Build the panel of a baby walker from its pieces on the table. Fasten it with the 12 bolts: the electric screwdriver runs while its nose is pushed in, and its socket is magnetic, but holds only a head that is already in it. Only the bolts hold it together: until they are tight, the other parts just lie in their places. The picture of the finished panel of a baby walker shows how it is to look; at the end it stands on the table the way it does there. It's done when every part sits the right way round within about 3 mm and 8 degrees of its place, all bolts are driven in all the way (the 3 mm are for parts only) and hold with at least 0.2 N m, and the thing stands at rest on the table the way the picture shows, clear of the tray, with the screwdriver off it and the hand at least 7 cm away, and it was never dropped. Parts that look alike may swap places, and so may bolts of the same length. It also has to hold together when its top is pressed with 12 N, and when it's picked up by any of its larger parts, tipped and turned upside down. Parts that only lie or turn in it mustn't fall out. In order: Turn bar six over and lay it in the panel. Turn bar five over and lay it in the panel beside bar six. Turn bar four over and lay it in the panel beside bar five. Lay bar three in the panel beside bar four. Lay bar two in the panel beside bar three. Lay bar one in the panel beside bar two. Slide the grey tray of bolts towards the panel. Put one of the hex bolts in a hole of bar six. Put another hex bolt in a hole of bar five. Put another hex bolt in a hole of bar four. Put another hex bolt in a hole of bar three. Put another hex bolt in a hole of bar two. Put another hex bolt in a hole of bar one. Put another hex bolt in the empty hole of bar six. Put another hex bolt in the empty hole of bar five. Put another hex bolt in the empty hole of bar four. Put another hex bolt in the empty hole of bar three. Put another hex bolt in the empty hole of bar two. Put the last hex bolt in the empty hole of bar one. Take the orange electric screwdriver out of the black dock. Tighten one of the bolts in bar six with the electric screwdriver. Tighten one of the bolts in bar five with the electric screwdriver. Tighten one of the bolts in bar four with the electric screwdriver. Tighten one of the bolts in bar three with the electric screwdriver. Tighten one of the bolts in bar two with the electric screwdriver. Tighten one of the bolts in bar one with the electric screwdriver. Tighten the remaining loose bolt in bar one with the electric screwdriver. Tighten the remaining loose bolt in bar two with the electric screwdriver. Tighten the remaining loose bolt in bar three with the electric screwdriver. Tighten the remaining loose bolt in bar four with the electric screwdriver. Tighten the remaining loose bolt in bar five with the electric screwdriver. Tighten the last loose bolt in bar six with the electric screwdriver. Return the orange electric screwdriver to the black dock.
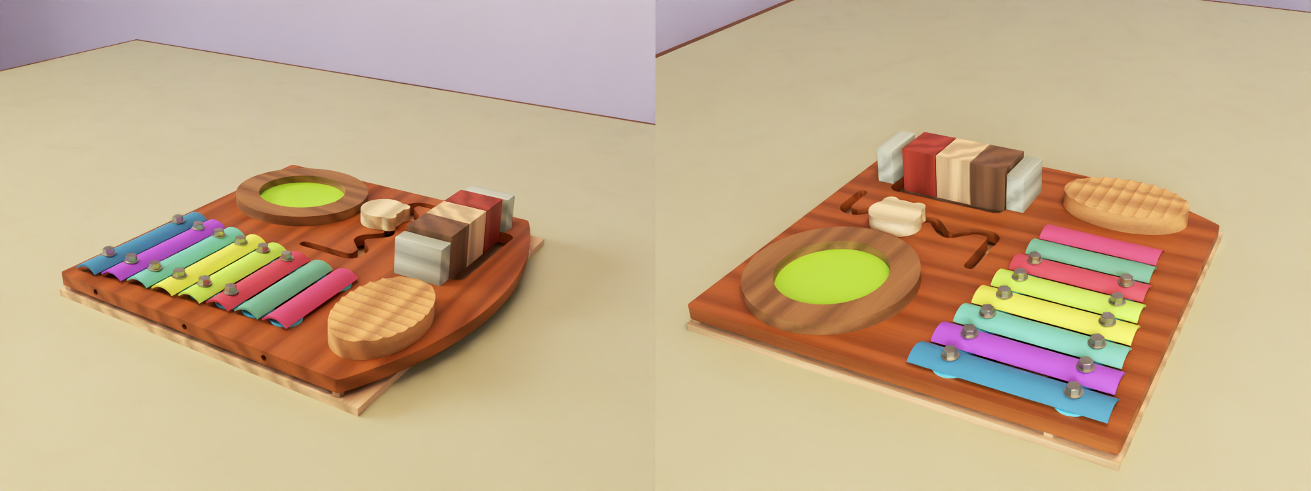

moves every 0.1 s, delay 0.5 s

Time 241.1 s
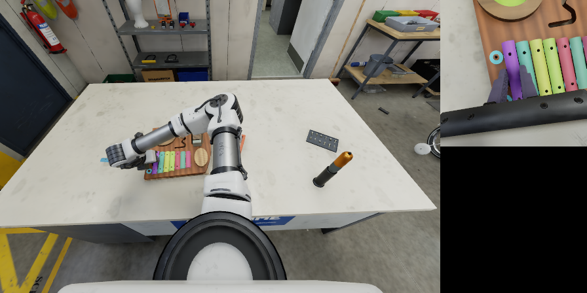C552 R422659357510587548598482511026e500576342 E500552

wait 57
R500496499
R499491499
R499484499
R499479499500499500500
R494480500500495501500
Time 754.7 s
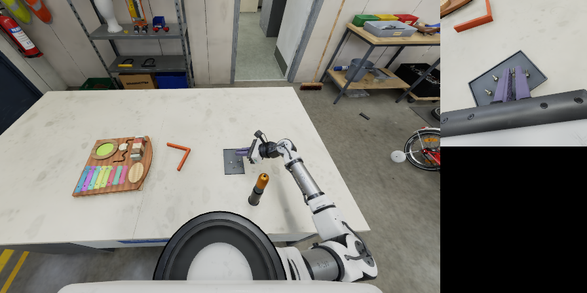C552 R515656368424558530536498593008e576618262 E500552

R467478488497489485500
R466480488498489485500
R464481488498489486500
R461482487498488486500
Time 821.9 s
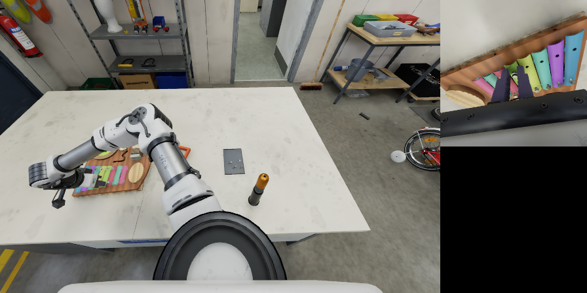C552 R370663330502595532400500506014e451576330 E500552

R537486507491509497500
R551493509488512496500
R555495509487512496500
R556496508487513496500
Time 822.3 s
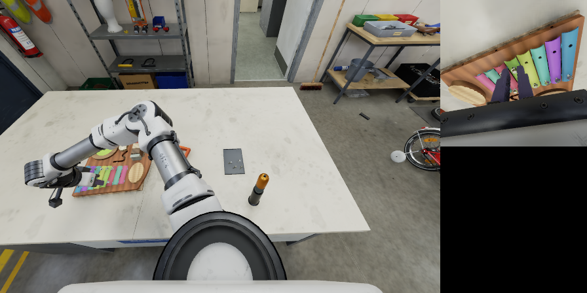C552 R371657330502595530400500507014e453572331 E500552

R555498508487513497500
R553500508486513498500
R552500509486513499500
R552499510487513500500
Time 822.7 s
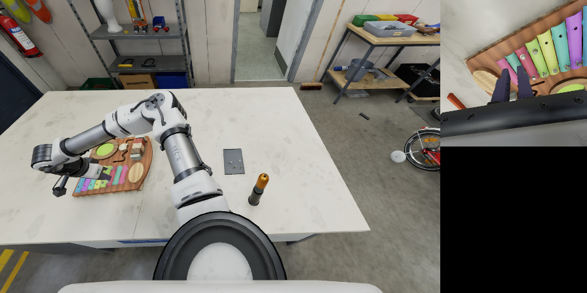C552 R387653332509598518402505519014e469570338 E500552

R552497511487513502500
R552497510487512503500
R553499510487513504500
R552500509487513505500
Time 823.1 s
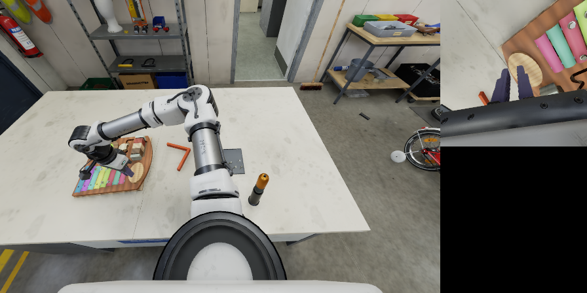C552 R409652335513599497407514535014e491571342 E500552

R551499509488513506500
R551500509489513507500
R551502510490513508500
R550503512490513509500
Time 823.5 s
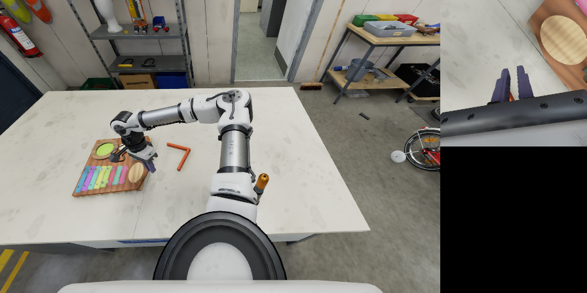C552 R431651339507597477414518548014e517574340 E500552

R548502512491513510500
R547502512492514510500
R547502513493514511500
R548501514494514511500
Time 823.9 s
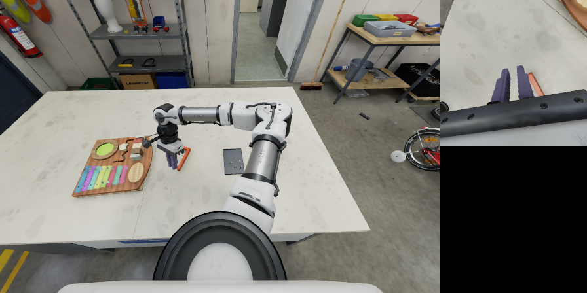C552 R453651343492592461423519561014e542580330 E500552

R549500514496514512500
R548502514497514512500
R547506514497514512500
R546508514498514512500
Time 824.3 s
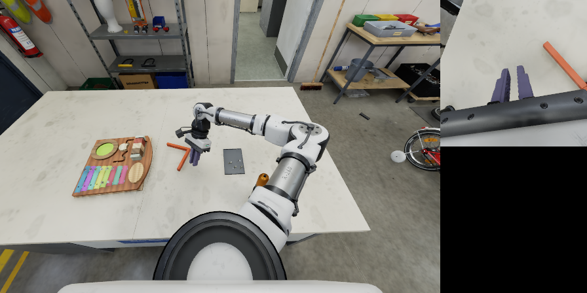C552 R473652348470583454434517573014e560587316 E500552

R546508515500514512500
R545507515500514512500
R544507515500514512500
R536510513500513511500
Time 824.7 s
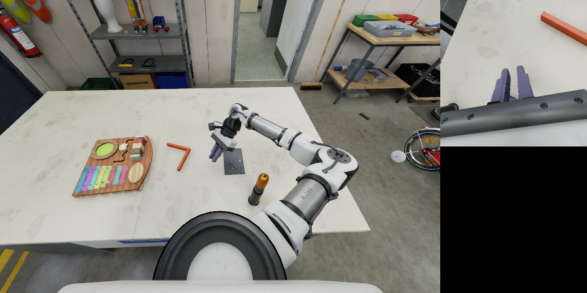C552 R493652354447573458447511584014e570595301 E500552

R524515508500510508500
R510517503500506505500
R499516500
R495511499
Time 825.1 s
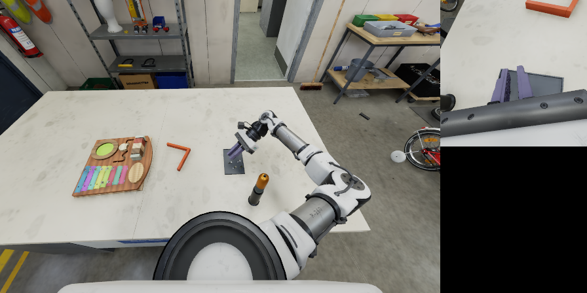C552 R512655360427561470465504593014e574603290 E500552

hold
hold
R500500500
hold
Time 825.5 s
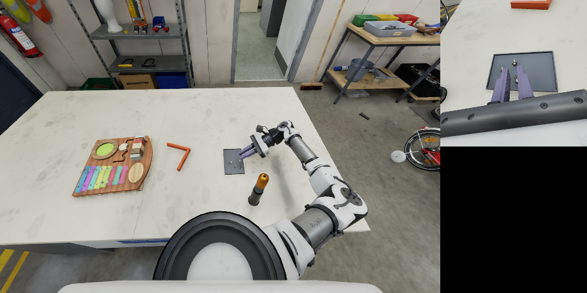C552 R521662363417553480476500597014e573610287 E500552

hold
hold
hold
hold
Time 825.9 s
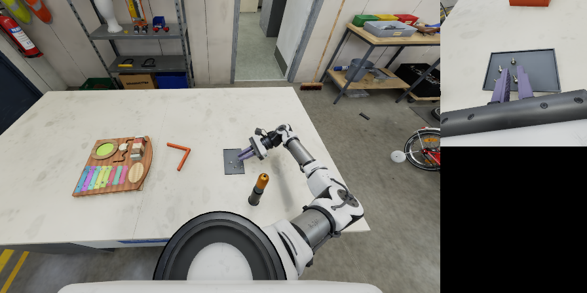C552 R520663362418553480476500597014e573610287 E500552

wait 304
R498501499
R493503498
R487506497500499500500
R484507496
R484508496
R488507497
R492506498
R496504498
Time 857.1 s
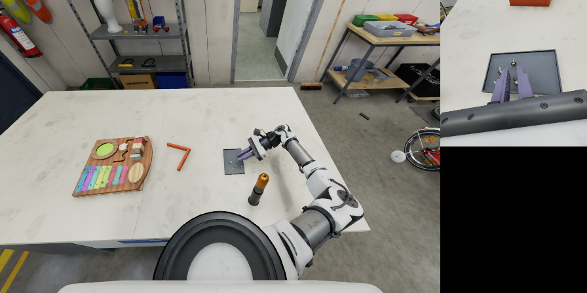C552 R517665362418553479476500597014e573611287 E500552

R498503499
hold
hold
R500500500500500500497
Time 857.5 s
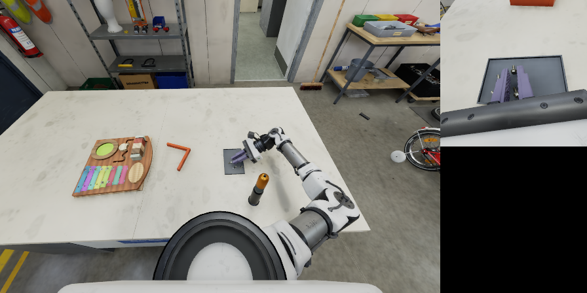C552 R512667360418553479475500597014e572613287 E500552

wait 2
R499500500
R498500500
R497500499
R497500499
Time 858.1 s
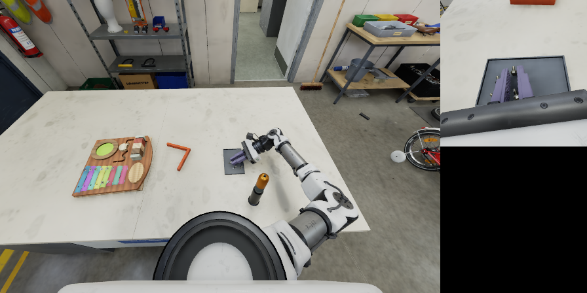C552 R511668360418553479475500597014e572614286 E500552

R498500499
hold
hold
R500499500500500500497
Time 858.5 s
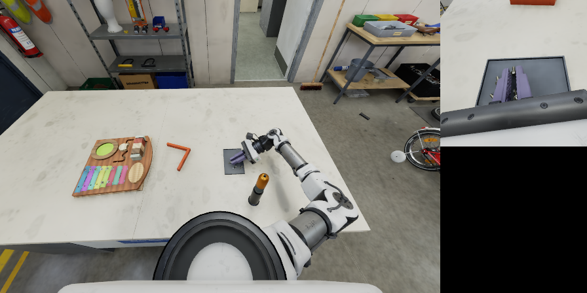C552 R511668360418553479475500597011e572614286 E500552

hold
R500500500
hold
hold
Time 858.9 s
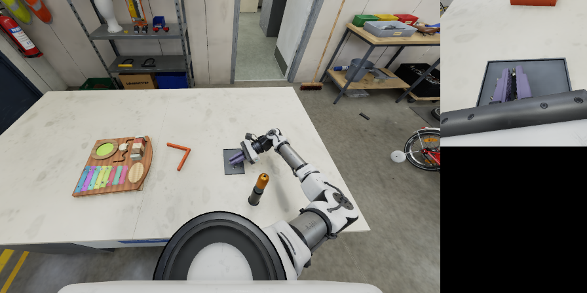C552 R510668360418553479475500597011e572614286 E500552

hold
R500500500500500500497
hold
hold
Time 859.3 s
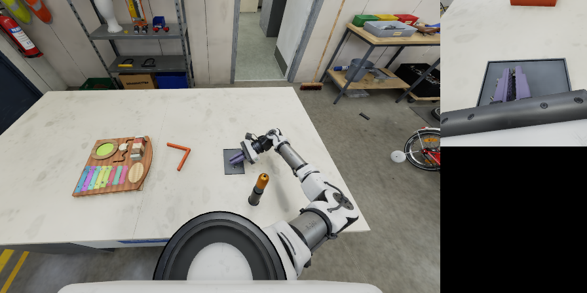C552 R510668360418553479475500597009e572614286 E500552

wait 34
R500499500
R500492500
R499484500
R496475500501499499500e507484501
R490471501501497497500
R476472504503492493500
R462477506505489489500
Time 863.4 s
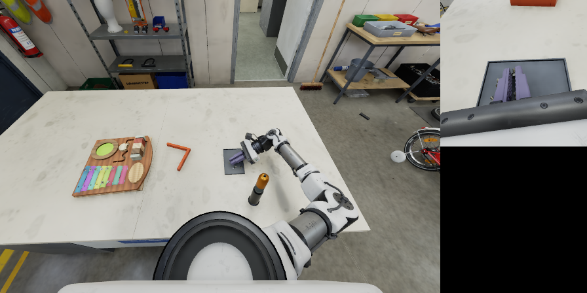C552 R510668360418553479475500597008e572613286 E500552

R455480506506487488500
R454482506506487487500
R453484506506487487500
R450486506507487488500
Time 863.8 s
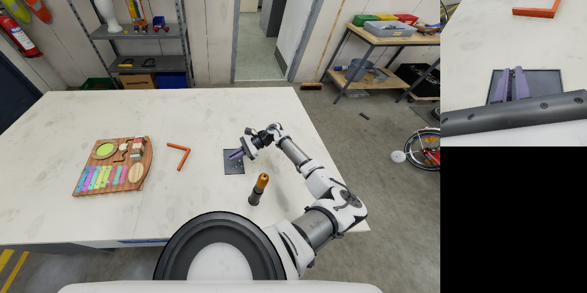C552 R507657360420556477473500596008e574606289 E500552

R450487504507487489500
R450488503508487489500
R450490501509487489500
R450493500509487489500
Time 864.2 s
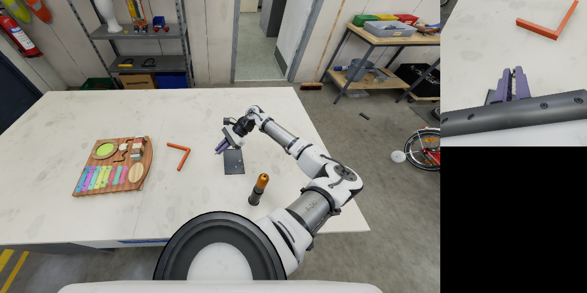C552 R488649363437571469455499589008e567594305 E500552

R450495499509487490500
R449496498510487491500
R448497495511488491500
R449498493511488492500
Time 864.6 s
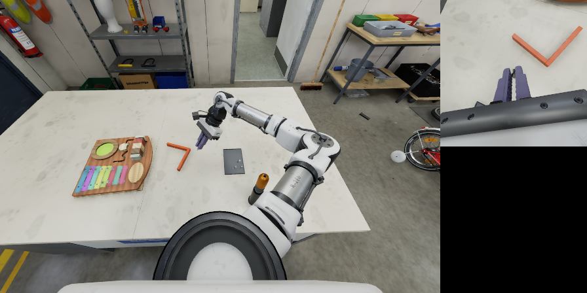C552 R468644365457584467438499579008e554584322 E500552

R450499490511488493500
R450500489511488493500
R450500487511489494500
R449501487511489494500
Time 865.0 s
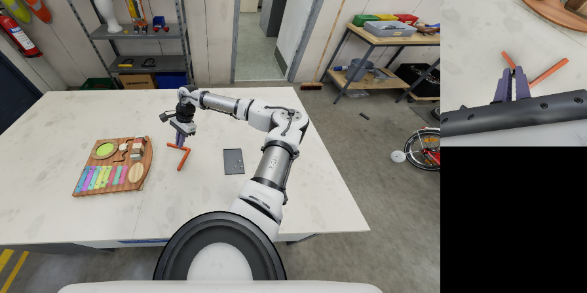C552 R446642364475593473424499565008e534576334 E500552

R450501486511489495500
R451503483511489495500
R453505480511489496500
R454506476510489497500
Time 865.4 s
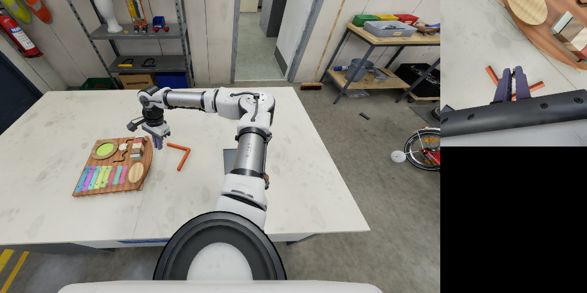C552 R423641359491599487413499549008e513570341 E500552

R455508473510490497500
R455509472510491498500
R455510471510491498500
R456510470510490498500
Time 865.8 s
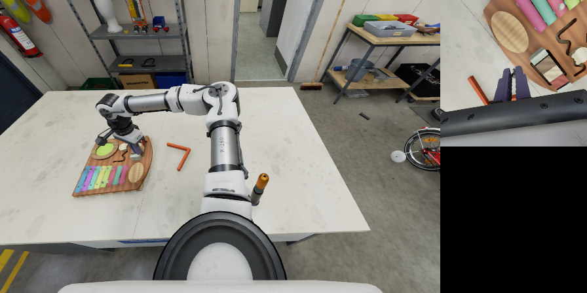C552 R404642354499600500407499536008e490567341 E500552

R457511470510490498500
R460512473510491499500
R469517479508493499500
R480520485505495499500
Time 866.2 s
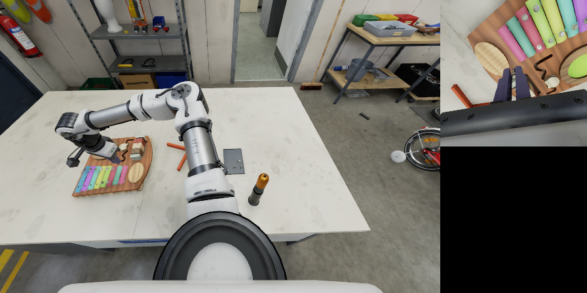C552 R385646343502599514403499523008e469567337 E500552

R490519493
R496515498
R499509500
hold
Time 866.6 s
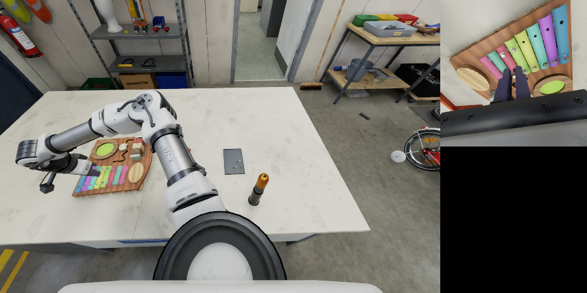C552 R368651331502596528400500509008e450569329 E500552

hold
hold
hold
hold
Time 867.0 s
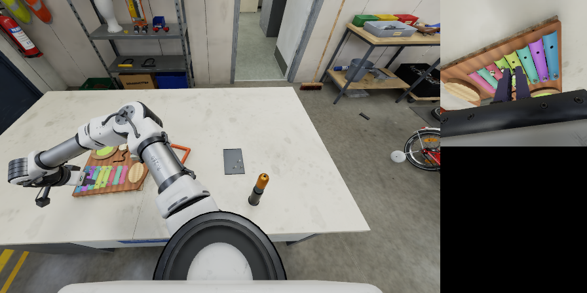C552 R364658328502595531400501506008e446573327 E500552

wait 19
R500502499
R500505499
R500506499
R500507499
R501506499
R501504500
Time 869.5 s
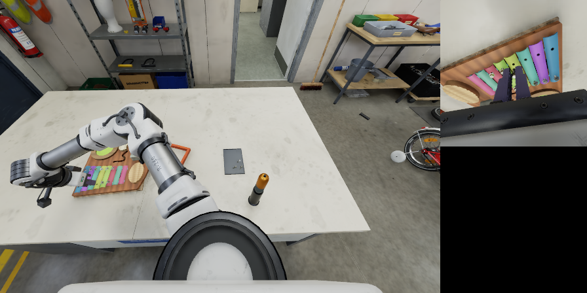C552 R364658329502595531400500506008e446573327 E500552

R500502500
hold
R499503501
R499504501
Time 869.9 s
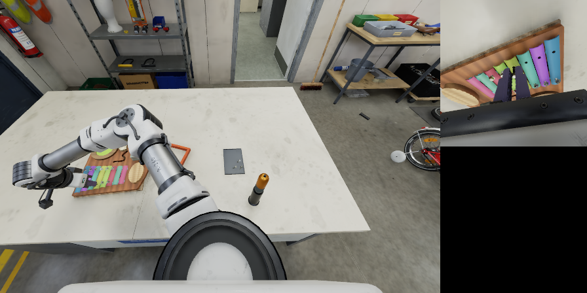C552 R364661328502595531400500506008e446575326 E500552

R500500500
hold
hold
R500500500
hold
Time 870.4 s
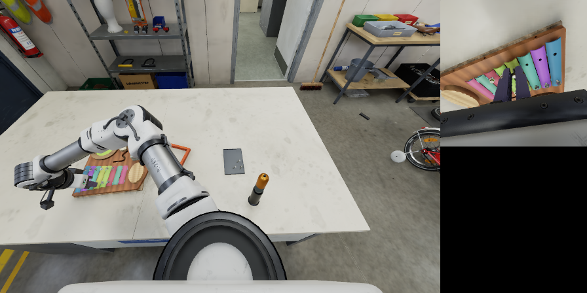C552 R364661328502595531400500506008e445575326 E500552

hold
hold
hold
hold
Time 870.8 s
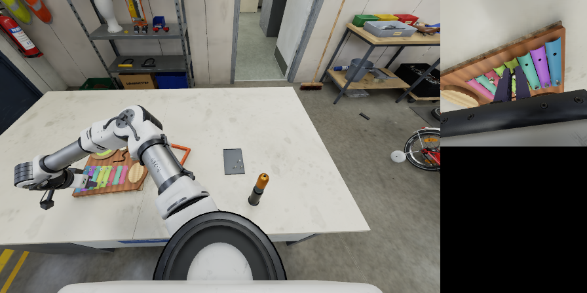C552 R364661328502595531400500506008e446575326 E500552

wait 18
R500500501
R500501502
hold
R500502501
hold
R500502500
R500503500
R500503499
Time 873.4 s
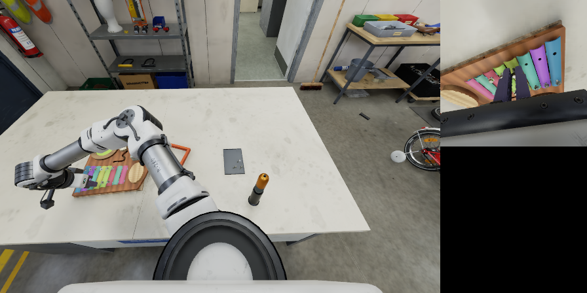C552 R364661329502595531400500506008e446575326 E500552

R500502499
R500502500
R500502500
hold
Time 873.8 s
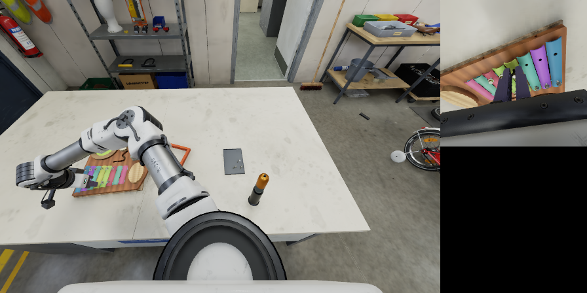C552 R364662329502595531400500506008e446576326 E500552

R500501500
hold
hold
hold
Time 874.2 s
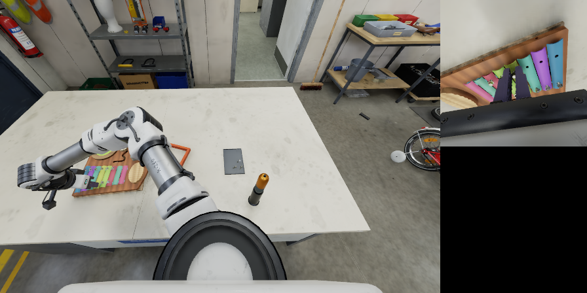C552 R364663328502595531400500506008e445576326 E500552

hold
hold
hold
hold
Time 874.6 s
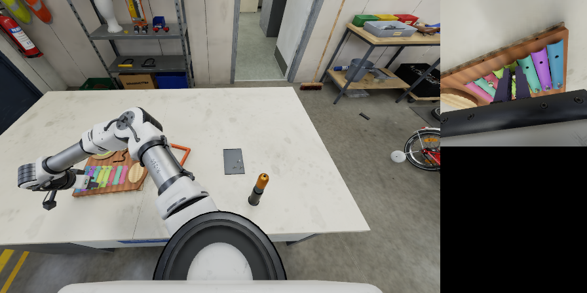C552 R364663328502595531400500506008e445576326 E500552

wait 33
R500500500500500500505
hold
hold
hold
hold
R500494500
R500487500
R502481501
R507479502499501499500
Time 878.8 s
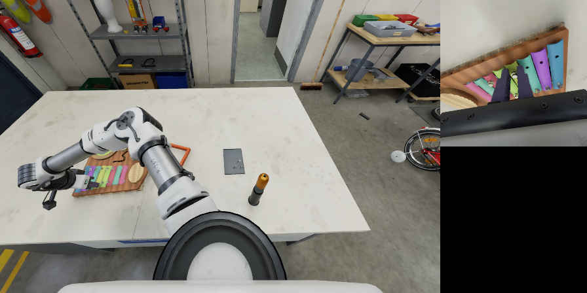C552 R364663328502595531400500506013e445576326 E500552

R522485504495505498500
R539494506491508496500
R552500509489511495500
R556500509489511495500
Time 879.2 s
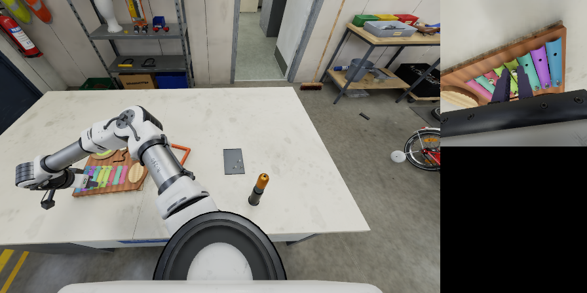C552 R364660328502595531400500506013e446573327 E500552

R555500509489511495500
R553501508488511495500
R552503508488511496500
R553503508488511497500
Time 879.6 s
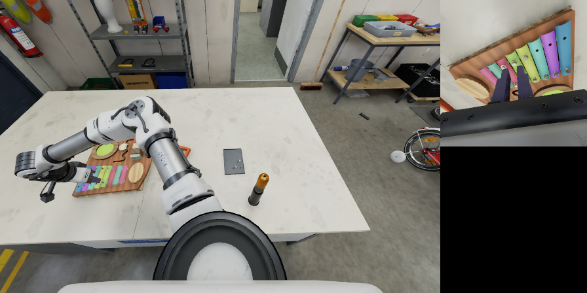C552 R375655330508597523401505514013e458570333 E500552

R554502506488511499500
R553501505487511500500
R553500506487511501500
R552499508488511501500
